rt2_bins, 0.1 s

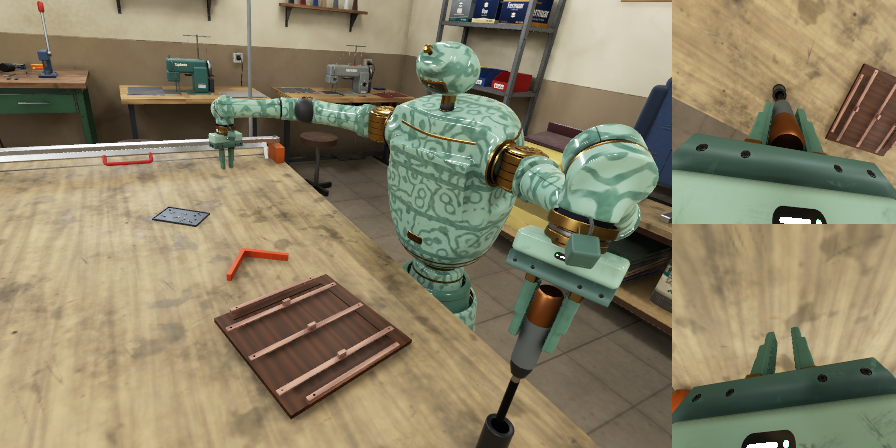R 471 -677 92, 0 0 -100, 100 6 0, 21. L 603 545 280, 20 3 -98, 16 -99 0, 30. Base. Camera 1045 679 598, -57 -69 -45, -79 61 8

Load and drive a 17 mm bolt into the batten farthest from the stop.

0 128 128 128 128 128 128 205 126 122 142 128 128 128 254 128 128 128
